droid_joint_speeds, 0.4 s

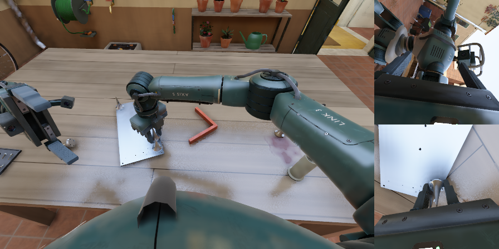R joints 78 1 -93 70 -101 84 25, 472 60 36, 0 -1 -100, 72 -70 1, 32. L joints 64 65 -73 101 -9 96 7, 309 191 273, -64 -76 6, 18 -8 98, 110. Torso joints 332. Base. Camera 107 -10 497, 66 -8 -75, -13 -99 0

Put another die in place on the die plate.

[-0.03, -0.02, -0.02, -0.04, -0.02, -0.03, -0.04, 0.77, 0.00, 0.00, 0.00, 0.00, 0.00, 0.00, 0.00, 0.00, 0.000, 0.000, 0.000, 0.000]
